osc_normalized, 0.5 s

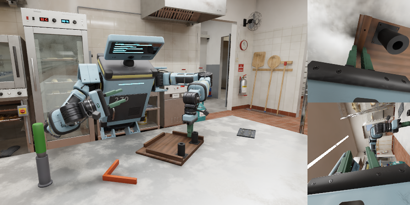R 529 -189 296, 0 97 26, 0 26 -97, 36. L 496 217 37, 0 0 -100, 50 -86 0, 12. Base. Camera 1322 -444 421, -87 45 -19, 46 89 -1

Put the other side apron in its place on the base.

[0.000, 0.000, 0.000, 0.000, 0.000, 0.000, 0.34, -0.001, -0.003, -0.038, 0.000, 0.000, 0.000, 1.00, 0.000, 0.000, 0.000]
